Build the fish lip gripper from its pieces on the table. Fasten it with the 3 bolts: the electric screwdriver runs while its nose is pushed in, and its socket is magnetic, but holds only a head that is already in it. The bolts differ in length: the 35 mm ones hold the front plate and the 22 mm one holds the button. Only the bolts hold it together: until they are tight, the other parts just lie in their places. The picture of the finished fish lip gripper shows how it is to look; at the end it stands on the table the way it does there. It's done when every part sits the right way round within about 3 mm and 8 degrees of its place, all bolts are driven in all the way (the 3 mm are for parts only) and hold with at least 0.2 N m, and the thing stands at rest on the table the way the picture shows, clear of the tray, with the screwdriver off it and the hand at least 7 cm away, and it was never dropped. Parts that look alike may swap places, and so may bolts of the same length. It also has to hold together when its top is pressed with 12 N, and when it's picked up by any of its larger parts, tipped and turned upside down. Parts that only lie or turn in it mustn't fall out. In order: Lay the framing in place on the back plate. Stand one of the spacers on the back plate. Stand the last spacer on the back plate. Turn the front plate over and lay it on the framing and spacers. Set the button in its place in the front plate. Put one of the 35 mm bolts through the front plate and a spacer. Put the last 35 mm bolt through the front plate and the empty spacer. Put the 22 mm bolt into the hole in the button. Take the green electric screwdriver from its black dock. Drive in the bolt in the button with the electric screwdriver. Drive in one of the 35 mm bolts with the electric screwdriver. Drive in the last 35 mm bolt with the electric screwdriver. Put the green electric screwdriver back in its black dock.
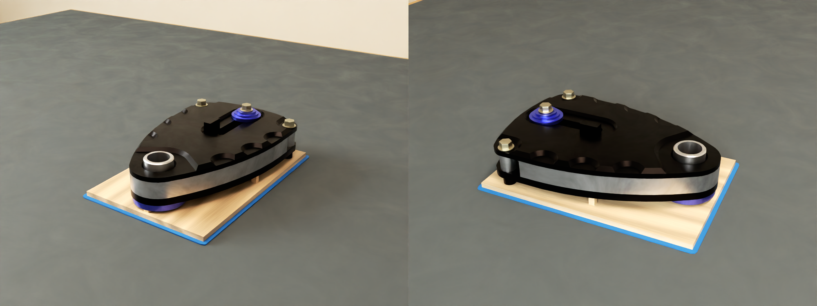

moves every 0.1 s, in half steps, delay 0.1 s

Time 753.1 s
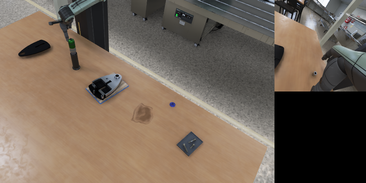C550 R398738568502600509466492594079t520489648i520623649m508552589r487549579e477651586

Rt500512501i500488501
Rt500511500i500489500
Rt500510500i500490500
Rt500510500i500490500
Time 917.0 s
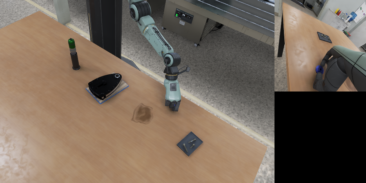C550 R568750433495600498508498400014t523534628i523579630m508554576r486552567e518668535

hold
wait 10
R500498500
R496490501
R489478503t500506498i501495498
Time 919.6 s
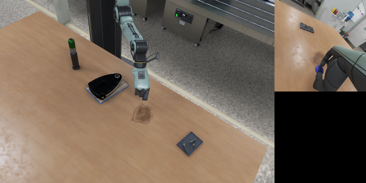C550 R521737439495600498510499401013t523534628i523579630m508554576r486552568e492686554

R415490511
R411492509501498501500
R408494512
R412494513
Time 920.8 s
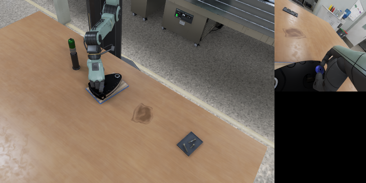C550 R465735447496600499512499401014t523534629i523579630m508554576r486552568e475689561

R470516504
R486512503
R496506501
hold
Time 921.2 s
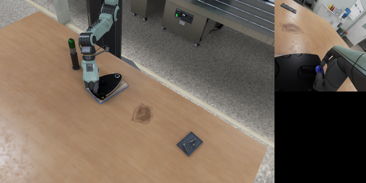C550 R461738447495600499512499401014t523534629i523579630m508554576r486552568e474689561

hold
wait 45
R500502500
R500502500500500497500
R500502500499500496500
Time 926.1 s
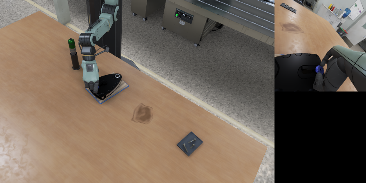C550 R461738447495600499512499401014t523534629i523579630m508554576r486552568e474689561

R500504500499500496500
R499506501499500496500
R500504500
R500504500
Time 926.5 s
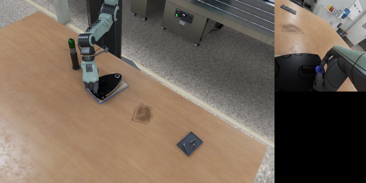C550 R461739447499600498512498401014t523534629i523579630m508554576r486552568e474689561

hold
Rt501506498
hold
hold
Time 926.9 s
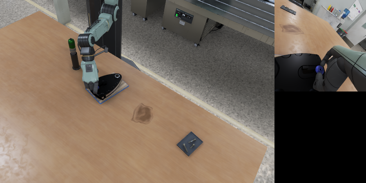C550 R461739447499600498512498401014t523534629i523579630m508554576r486552568e474689561

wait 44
Rt500503499i500497499
Rt500499500i500499500
Ri500501500
Rt500499500
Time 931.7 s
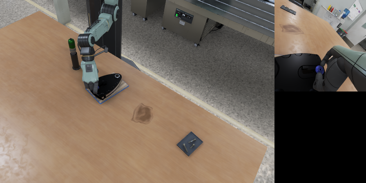C550 R461739447499600498512498401014t523533629i523579630m508554576r486552568e474689561

Rt500498500i500502500
Ri500503500
Rt500494501i499507500m500500501r500500501
Rt500491502i499509500m500499506r500498505
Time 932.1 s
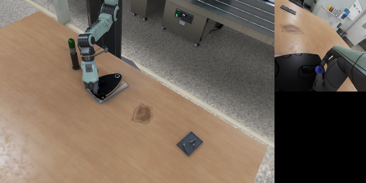C550 R461739447499600498512498401016t523532628i523581630m508554576r486552568e474689561

Rt499491502i498508501m500499507r500497508
Rt499493501i499506501m500500507r500497508
R500502503m500500507r500499506
R500500503t500501500i500499500m500499506r500500504
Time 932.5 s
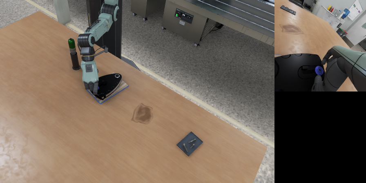C550 R461739447499600498512498401029t522523629i522590630m508553584r486548576e474689561

R500492500t500506499i500495499m500499502r500501500
R500478500t501508498i501493498m500500496r500500496
R500468500i501495499m500500496
R500466500t500497500i500502501m500500503r500500503
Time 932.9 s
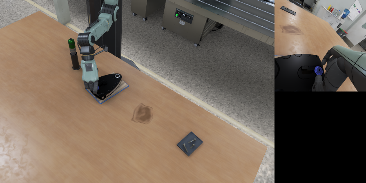C550 R461736447499600498512498401020t522529628i523584629m508553585r486549576e474689561

R500470500
R499476499t499496501
R500486500t500499501
R500494500
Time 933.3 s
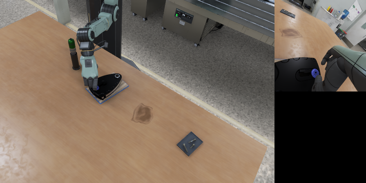C550 R461730447499600498512498401025t522526628i523587630m508552589r486549580e473689560

hold
hold
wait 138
R500498500
R500488500e499488499
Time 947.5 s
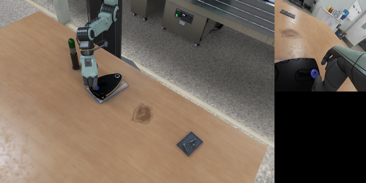C550 R461729447499600498512498401025t522526629i523587630m508552589r486549580e473689560

R500472500e499472499
R500460500e499458499
R500454500e500452500
R500456500e500454500
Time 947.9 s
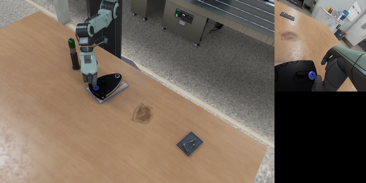C550 R461721447499600498512498401025t522526629i523587630m508552589r486549580e473681560

R500468500e500464500
hold
R501498501
hold
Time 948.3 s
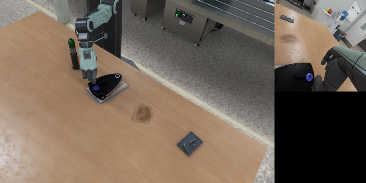C550 R461717447499600498512498401025t522526629i523587630m508552589r486549580e473676560

hold
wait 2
R504500499500498500500 B500500505
R516500499500496500500 B500500516
R535500499500494500500 B500500529
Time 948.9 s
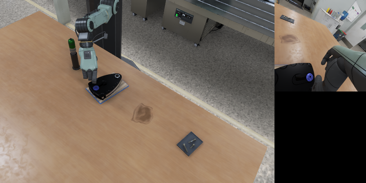C550 R463717447499600498514498401025t522526629i523587630m508552589r486549580e475676560

R552500499500492500500 B500500540
R557500501500490500500 B500500549
R549498505500492500500 B500500555
R537498506500494500500 B500500558
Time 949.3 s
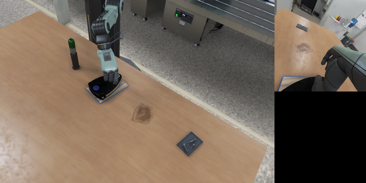C550 R495717448499600498533498406025t522526629i523587630m508552589r486549580e484677562

R524500504500496500500 B500500558
R511500503 B500500555
R497500500 B500500549
R480500494499502499500 B500500540
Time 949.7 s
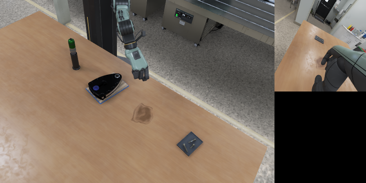C550 R527717456499600498551498414025t522526629i523587630m508552589r486549580e493677565

R468500487500506497500 B500500530
R456500484501508499500 B500500517
R451498481500510500500
R451500481500510500500 B504500500
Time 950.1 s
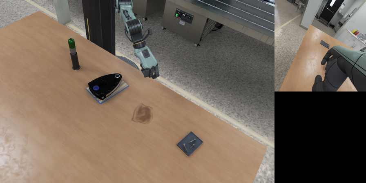C550 R531717458500600498554498416025t522526629i523587630m508552589r486549580e494676565

R462500487500506500500 B510500499
R480500491 B516500499
R494502494501502501500 B521500499
B526500500
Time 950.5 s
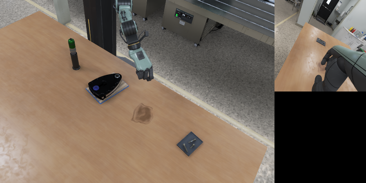C550 R528717452501600498550498413025t522526629i523587630m508552589r486549580e497676560

B531500500
R500500500 B537500499
B541500499
B546500500
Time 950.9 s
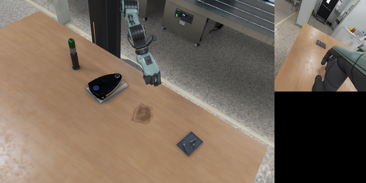C550 R539717444500600498549498413025t522526629i523587630m508552589r486549580e510676551

B549500500
B553500500
B556500500
B559500500
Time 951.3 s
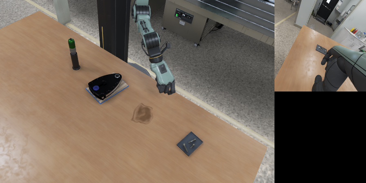C550 R557717430500600498549498413025t522526629i523587630m508552589r486549580e528676537

B561500499
B562500499
B564500500
B565500500
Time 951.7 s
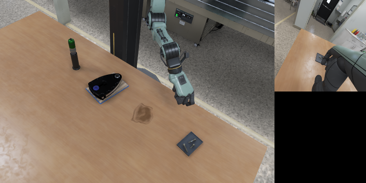C550 R579717414500600498549498413025t522526629i523587630m508552589r486549580e550676520

B565500500
B565500500
B564500499
B562500499
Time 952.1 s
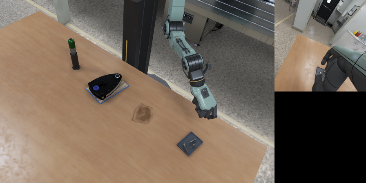C550 R602717396500600498549498413025t522526629i523587630m508552589r486549580e573676503

B561500500
B559500500
B556500500
B553500500
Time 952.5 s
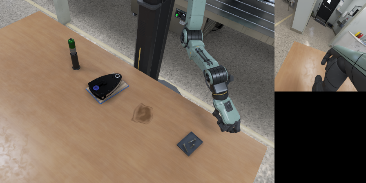C550 R623717380500600498549498413025t522526629i523587630m508552589r486549580e594676487

B549500500
B545500499
B541500499
B536500500
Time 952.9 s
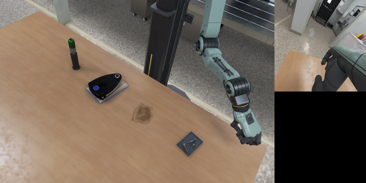C550 R640717367500600498549498413025t522526629i523587630m508552589r486549580e610676475

B531500500
B526500500
B521500500
B516500500
